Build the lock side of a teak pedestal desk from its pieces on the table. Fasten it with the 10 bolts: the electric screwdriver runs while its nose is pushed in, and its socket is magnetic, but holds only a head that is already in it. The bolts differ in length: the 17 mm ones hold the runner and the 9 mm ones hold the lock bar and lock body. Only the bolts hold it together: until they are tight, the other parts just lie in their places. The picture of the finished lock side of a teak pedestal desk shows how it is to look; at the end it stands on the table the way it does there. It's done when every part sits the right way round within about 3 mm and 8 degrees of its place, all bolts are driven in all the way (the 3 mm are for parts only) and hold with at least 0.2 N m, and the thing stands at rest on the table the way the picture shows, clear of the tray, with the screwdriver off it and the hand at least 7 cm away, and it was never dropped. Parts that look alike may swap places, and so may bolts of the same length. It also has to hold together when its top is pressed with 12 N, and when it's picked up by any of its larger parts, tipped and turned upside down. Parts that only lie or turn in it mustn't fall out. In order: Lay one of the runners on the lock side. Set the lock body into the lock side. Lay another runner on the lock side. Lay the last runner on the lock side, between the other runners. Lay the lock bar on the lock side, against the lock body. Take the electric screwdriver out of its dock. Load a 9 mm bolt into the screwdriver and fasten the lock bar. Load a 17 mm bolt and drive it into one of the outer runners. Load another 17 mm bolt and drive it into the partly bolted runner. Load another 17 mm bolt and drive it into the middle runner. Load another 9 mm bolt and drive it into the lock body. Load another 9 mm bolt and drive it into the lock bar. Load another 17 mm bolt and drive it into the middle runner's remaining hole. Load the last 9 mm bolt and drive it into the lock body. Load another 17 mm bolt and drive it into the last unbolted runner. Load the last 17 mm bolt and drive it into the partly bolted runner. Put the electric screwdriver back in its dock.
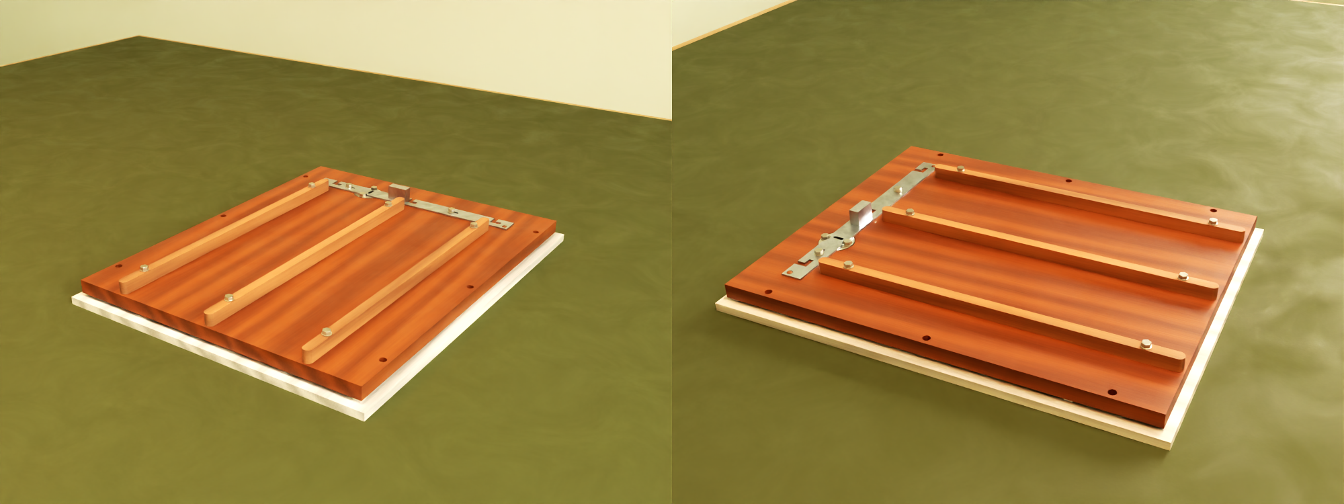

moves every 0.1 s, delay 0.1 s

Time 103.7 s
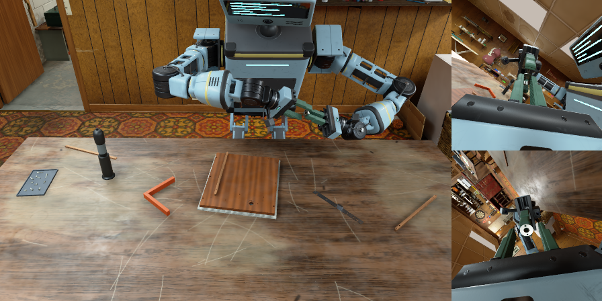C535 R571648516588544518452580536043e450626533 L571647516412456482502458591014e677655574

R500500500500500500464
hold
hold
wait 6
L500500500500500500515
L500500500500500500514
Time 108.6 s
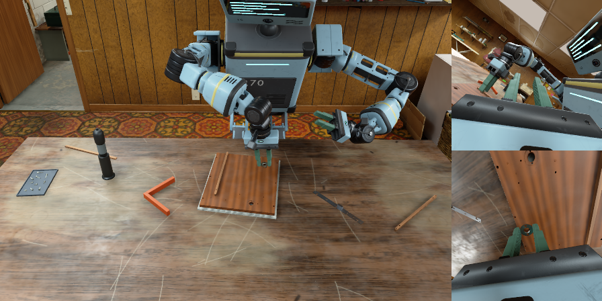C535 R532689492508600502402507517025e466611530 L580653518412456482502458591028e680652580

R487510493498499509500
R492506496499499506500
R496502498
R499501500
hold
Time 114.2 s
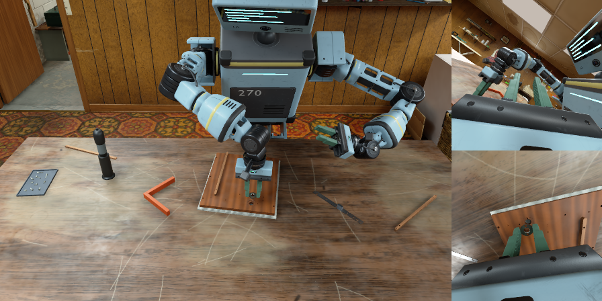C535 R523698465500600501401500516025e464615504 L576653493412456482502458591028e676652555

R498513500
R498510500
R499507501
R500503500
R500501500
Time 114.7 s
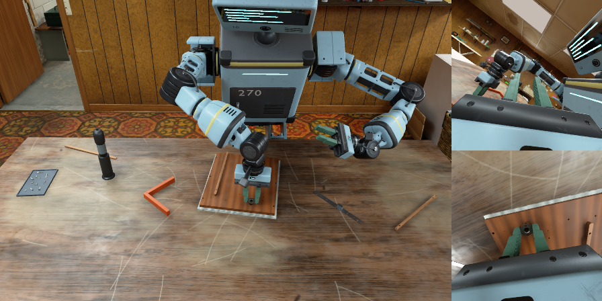C535 R523703465500600501401499516025e464617504 L576653493412456482502458591028e676652555

hold
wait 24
R500501500
R500502501
R500502501
R500502501
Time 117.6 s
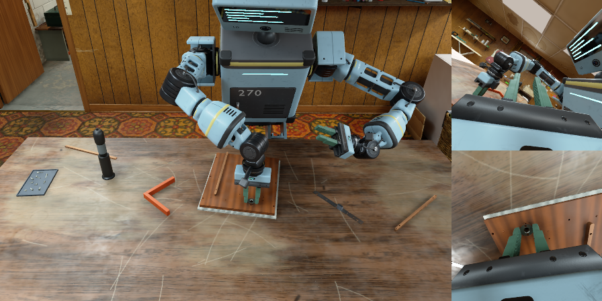C535 R523704465500600501401499516025e464618503 L576653493412456482502458591028e676652555

R500502501
R500503501
hold
R500503500
hold
R500502499
R500502498
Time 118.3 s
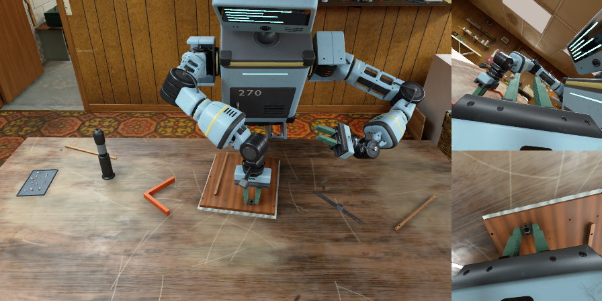C535 R523704465500600501401499516025e464618503 L576653493412456482502458591028e676652555

hold
hold
R501500499
R500501500
R500501501
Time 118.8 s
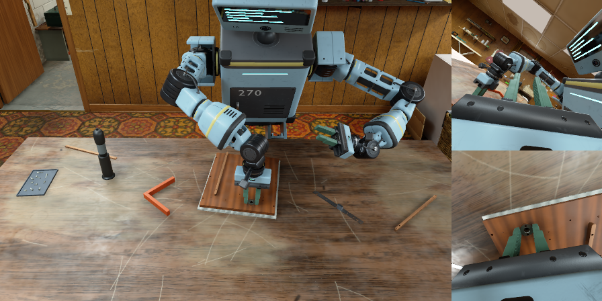C535 R523704465499600501401499516025e464618503 L576653493412456482502458591028e676652555

R500501501
R500501501
R500502501
R500502500
R500502500
R500503499
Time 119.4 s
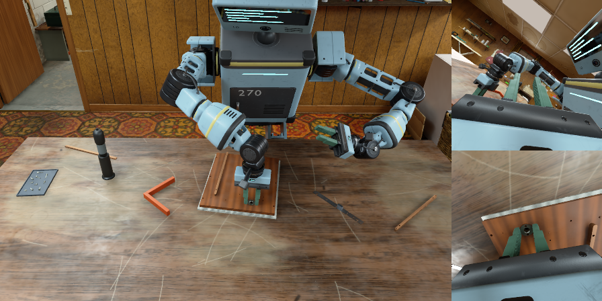C535 R523705465500600500401500516025e464619503 L576652493412456482502458591028e676652555

hold
R500502500
hold
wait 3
Re486536501
hold
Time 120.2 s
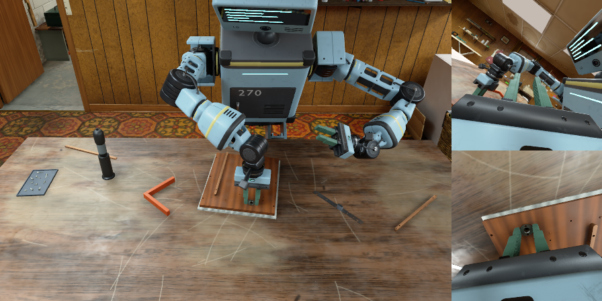C535 R523705465499600500401499516025e462624503 L576652493412456482502458591028e676652555

R500502500500501499500
hold
hold
R500502500
hold
hold
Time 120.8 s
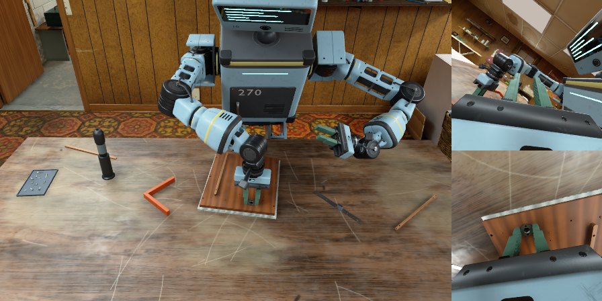C535 R523705465500600500401500516025e460627504 L576652493412456482502458591028e676652555

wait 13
R500502500500500500514
R500502500500500500509
hold
hold
hold
hold
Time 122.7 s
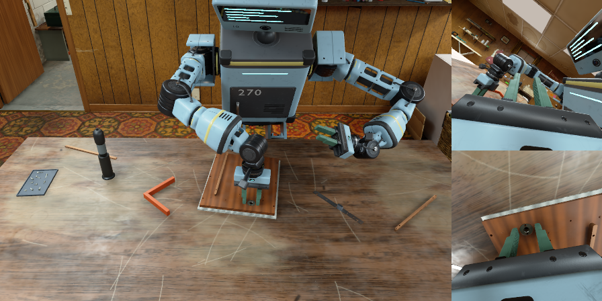C535 R523705465500600500401500516034e460627504 L576652493412456482502458591028e676652555

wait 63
R500500500
R501497500
R500490500
R499480500500499500500
R497471500500498500500
R494464502500497500500
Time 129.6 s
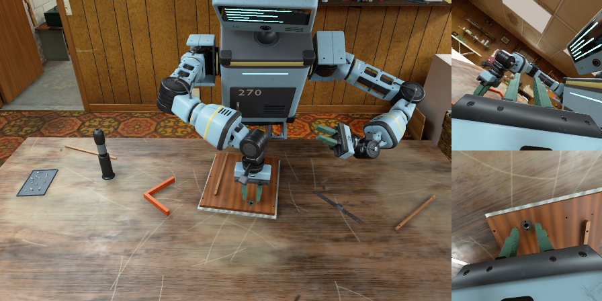C535 R522695465500600500401500514034e459623504 L576652493412456482502458591028e676652555

R489459505500494500500
R484456507501492500500
R480457509501491500500
R476464512500490500500
R471473515500489500500
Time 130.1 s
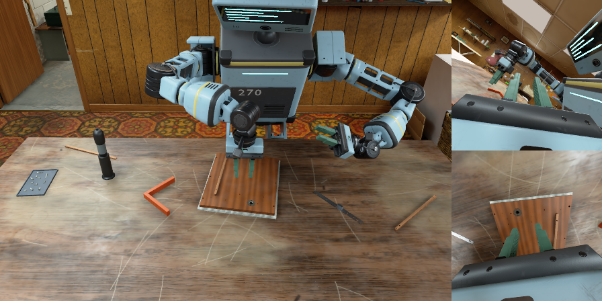C535 R513675469500600500400500500034e447612509 L576653493412456482502458591028e676652555

R465483519501489501500
R459491522501489501500e461494522
R456496523500489500500
R454498524500489500500
R453499523501490500500
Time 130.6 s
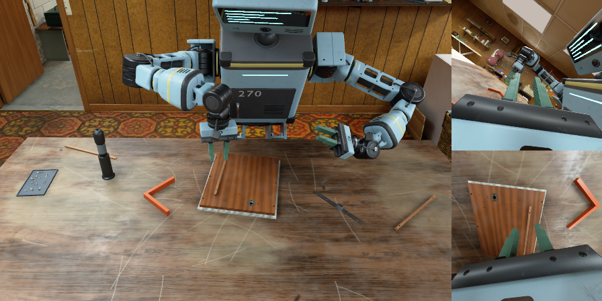C535 R491669481500600499402500479034e425610522 L576652493412456482502458591028e676652555

R453501523501490500500e462504534
R454500522500489500500
R454499522500489500500
R454500524501490501500
R455499525501490501500
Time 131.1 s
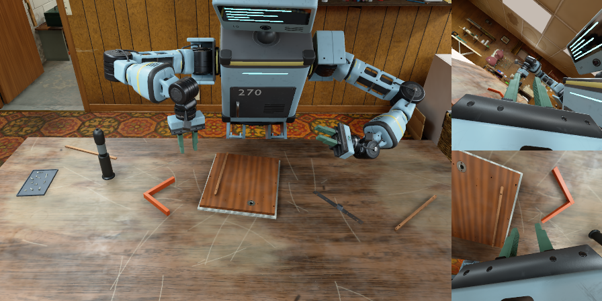C535 R465669493500600500408500460034e405614543 L576653493412456482502458591028e676652555

R454501525500489500500
R454502525500489500503
R454501525501489500500
R454500524501490500496
R454500524500490501500
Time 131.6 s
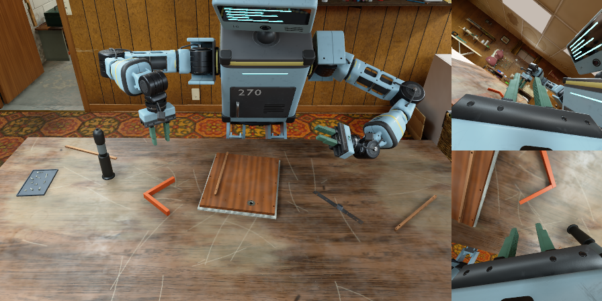C535 R437670508501600500419500441033e394622569 L576653493412456482502458591028e676652555

R454500524500489501500
R454501525501489500500e497517544
R453501524500489500500
R453500523500489500500e502517538
R452500523500489501500
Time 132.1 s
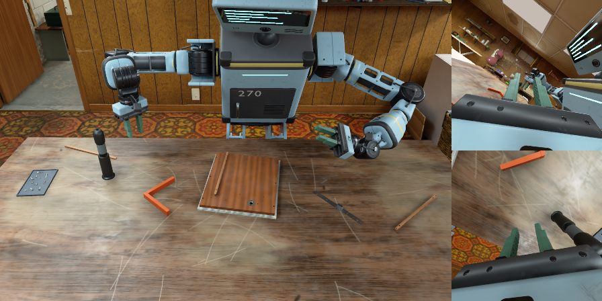C535 R411670521501600499434500425033e393631593 L576653493412456482502458591028e676652555

R453500523501489501503e505513529
R454501524501490500500
R455503524500490500500e506500527
R455507524500489501496
R460513520500489501500
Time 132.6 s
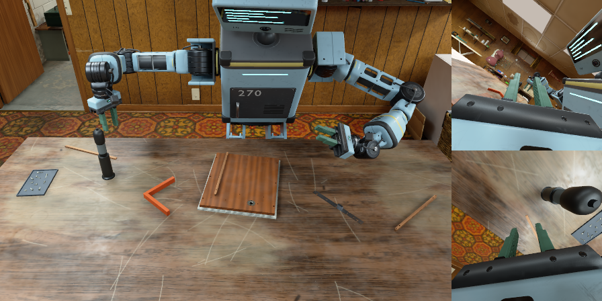C535 R389671533501600499448500414032e396634608 L576652493412456482502458591028e676652555

R466521515500490500500
R474525511500491500500
R482525508500492501500
R490521506500494501500
R495514503
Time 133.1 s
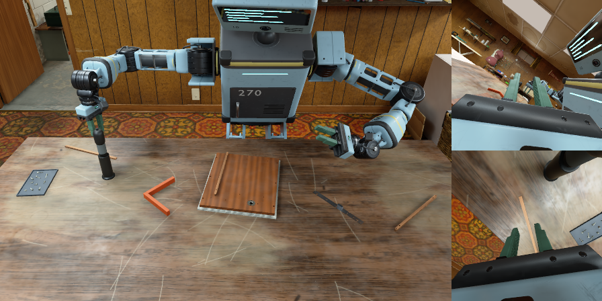C535 R376683539501600499462500407032e397634613 L576653493412456482502458591028e676652555

R498506501500499500500
hold
hold
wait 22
R500501500
R501505500
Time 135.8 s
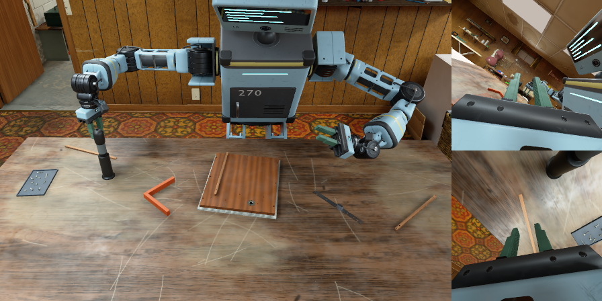C535 R375685539501600499463500407032e397634613 L576653493412456482502458591028e676652555

R501511500
R502519500
R502526501
R503530501e501504501
R502530501
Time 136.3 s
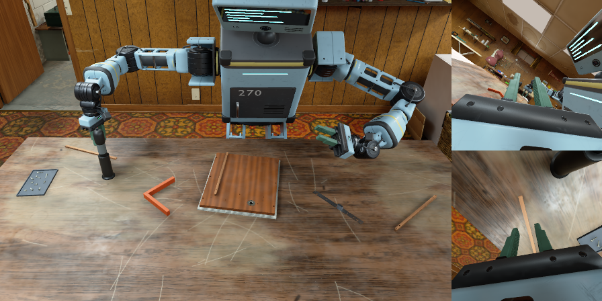C535 R376696539501600500463500407032e397634614 L576652493412456482502458591028e676652555

R501526501
R501521501
R501517501
R500514501e500503499
R499510500
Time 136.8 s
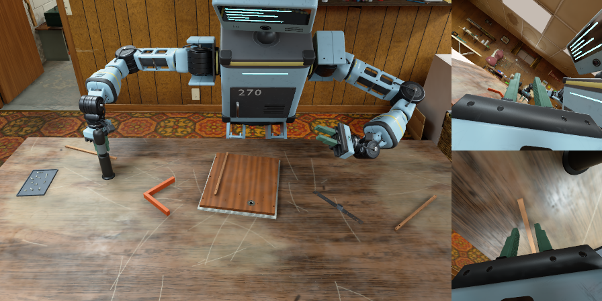C535 R377708540501600500463500407032e397635613 L576653493412456482502458591028e676652555

R499506500
R500502500500499500500
hold
hold
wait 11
R500500500500500500468
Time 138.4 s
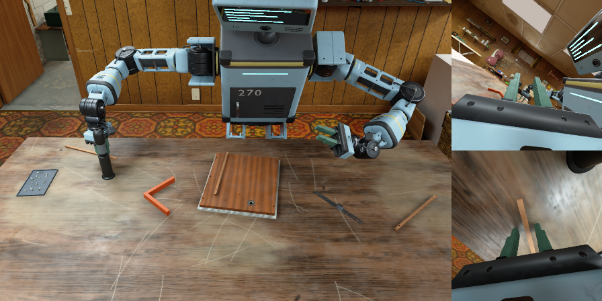C535 R377709540501600499464500407032e397635612 L576653493412456482502458591028e676652555

hold
hold
hold
hold
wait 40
R500496500 L499500500498499498500
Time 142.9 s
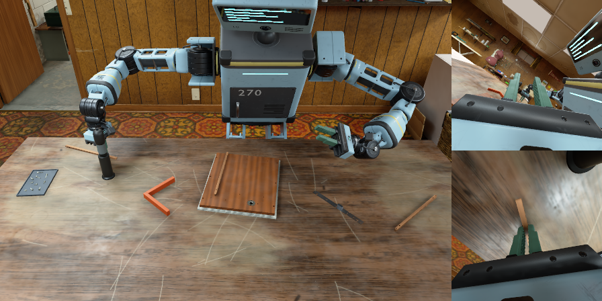C535 R377709540501600499464500407009e397635612 L576653493412456482502458591028e676652555

R499490500 L497500501495499495500
R500482499 L495499502492498491500
R501475499500501500500 L493498503489498488500
R505466498500503499500e501501504 L492498504486498485500
R509460497500504497500 L491499504483498483500e504487500
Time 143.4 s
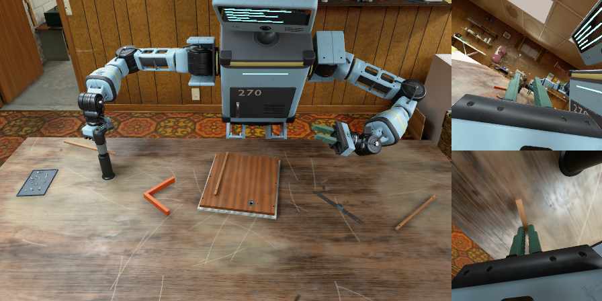C535 R377698539501600499462499407009e398634614 L573652494406470485492475597028e677648555

R513458495500506495500e500501499 L491498504481498482500
R516458493500508494500 L491497504480500482504
R520458492500509493500 L491500504481501482500
R524457492501510492500 L491499505480502482500
R528462490501511491500 L492498505480503482500
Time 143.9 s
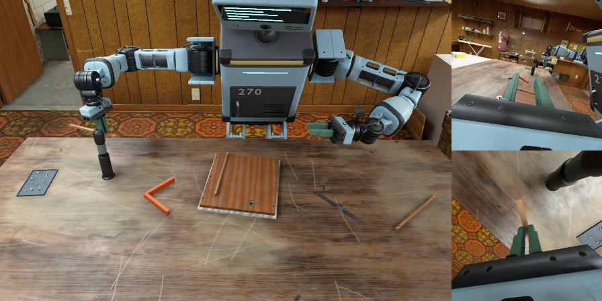C535 R386677536511599498450503413009e397633612 L568651496401496490490511599032e678640554

R532470488501511491500 L492499504482505483500
R538481485501511491500 L492498504482506484500
R545490483501510491500 L492498505480508483500
R549497481502510491500 L493498504480509483503
R550499480502511491500 L493498503480510483500
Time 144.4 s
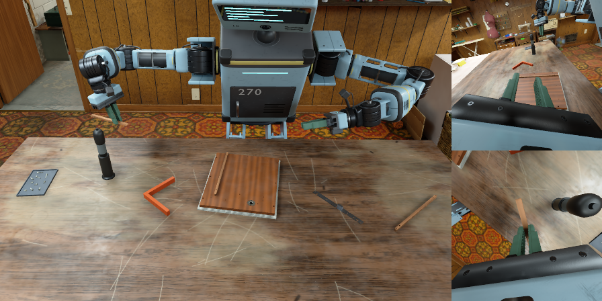C535 R406665529526596497435515425009e395630605 L564650499403526497510547588032e677632548

R549500479502511491500e496499482 L492499504481512484497
R548500479502511491500 L492499505481513484500e491482482
R548500478502510491500 L493498505482514484500
R548500479503510491500 L493496505483515485500
R546500480503510491500 L493498505484515486500
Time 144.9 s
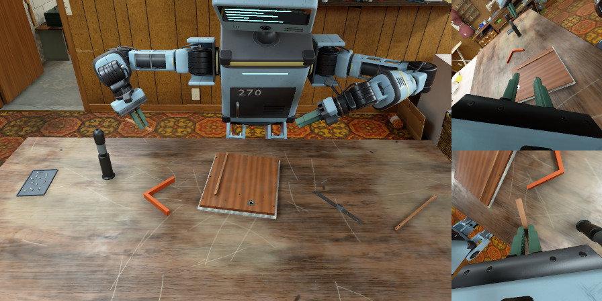C535 R433664518540591495425530440009e393628593 L560650501416554505546565560031e671623538

R544499481503509491500 L494497505485515487500
R545499480503509491500 L494497505486517487500
R548500479504509491500 L494497504487519487504
R549499478504510491500 L494497504487520486500e478481479
R549498479504510491500 L494497503488520487497
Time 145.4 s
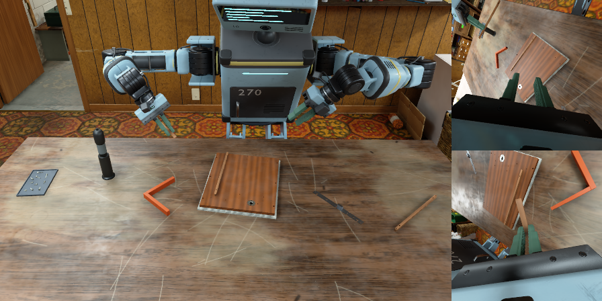C535 R459664507554584494422546457009e393625576 L557648503435575512576562522035e661614527

R550499480505509490500 L493500504491517489500
R550501479505509490500 L493504504493514492500
R550500478505509491500 L493506503495510495500
R550498479505509491500 L494508504497506496500
R551497478506508490500e516497460 L495509503499503498500e494497496
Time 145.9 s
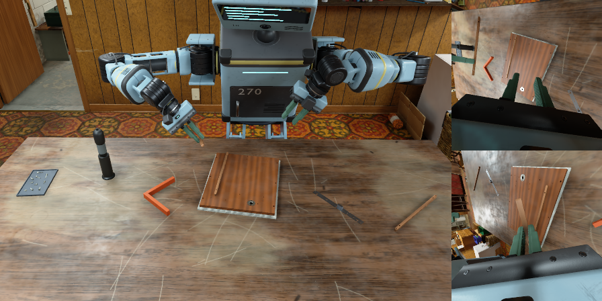C535 R489663495567574492427565478009e398624555 L553650506453587515587548491032e652610520

R551498477506508490500 L496507502
R550499478506508491500 L498504501500500500500
R548500480506508491500e523500463
R545499480506507491500 Le500500501
R543497481506507491500
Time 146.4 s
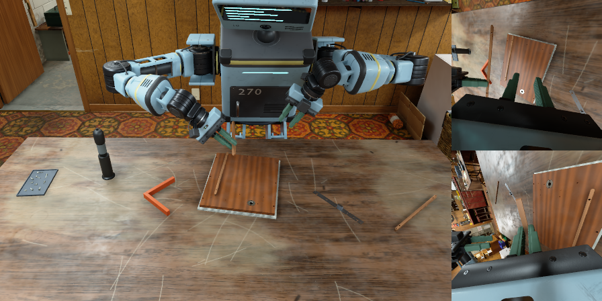C535 R516663485578562491437578497009e410624534 L552652506454587516587548490032e651610519

R545495480506507491500
R547497479507507491500e531500469
R543498481506506492500
R536499485505505493500
R525501489504503495500
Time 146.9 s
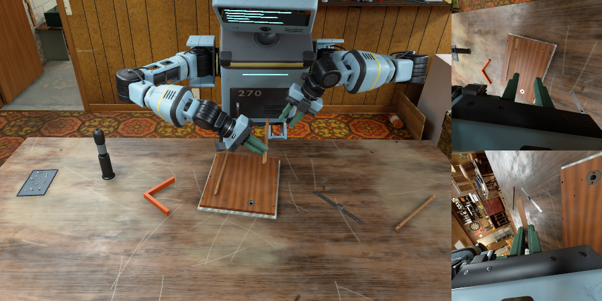C535 R537661476585552489449585513009e425625519 L552652506454587516587548490032e651609519

R514500492502502497500 L500499500
R506500496
R502500499
hold
hold
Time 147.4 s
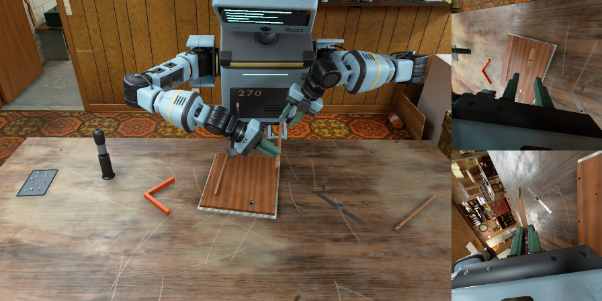C535 R543661473586549489453587517009e429626517 L552652506454587516587548490032e651609519

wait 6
L500501500
L499503500
L497505500
L494509500
L493512500
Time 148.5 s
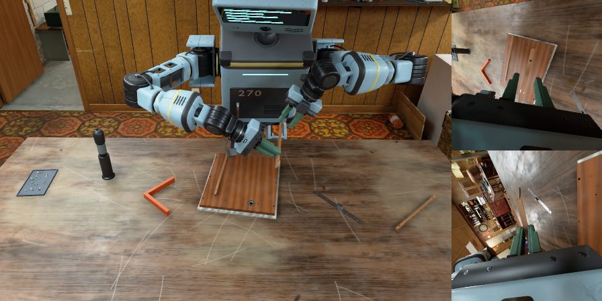C535 R543661473586549489453587517009e429626517 L551654506454587516587548490032e650610518

L494512500
L496509500
L497506501
L498504501
hold
